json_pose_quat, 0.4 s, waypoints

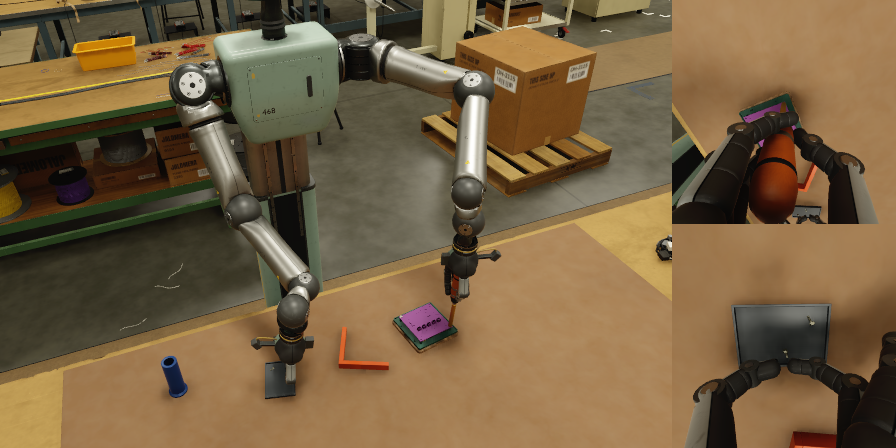R 549 -175 25, -9 -13 -99, -98 18 6, 6, tips 0 -13 128, 23 102 129, 0 11 130, -23 103 129. L 575 296 163, -4 -2 -100, 95 -31 -3, 24, tips 0 18 144, 23 6 141, 0 -25 147, -23 -5 146. Base. Camera 1501 -323 1190, -77 25 -59, 34 94 -5
{"right": {"position": [0.549, -0.175, 0.025], "rotation": [0.077, 0.640, -0.764, 0.022], "gripper": 0.006, "thumb": [0.000, -0.013, 0.128], "index": [0.023, 0.102, 0.129], "middle": [0.000, 0.011, 0.130], "ring": [-0.023, 0.103, 0.129]}, "left": {"position": [0.575, 0.296, 0.163], "rotation": [0.005, -0.809, -0.587, 0.020], "gripper": 0.024, "thumb": [0.000, 0.018, 0.144], "index": [0.023, 0.006, 0.141], "middle": [0.000, -0.025, 0.147], "ring": [-0.023, -0.005, 0.146]}, "base": [0.000, 0.000, 0.000]}

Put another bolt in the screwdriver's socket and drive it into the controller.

{"right": {"position": [0.550, -0.174, 0.025], "gripper": 0.007, "thumb": [0.000, -0.013, 0.129]}, "left": {"position": [0.573, 0.296, 0.155], "rotation": [0.007, -0.810, -0.586, 0.021], "gripper": 0.010, "thumb": [0.000, 0.003, 0.138], "middle": [0.000, 0.006, 0.135], "ring": [-0.023, -0.006, 0.148]}}
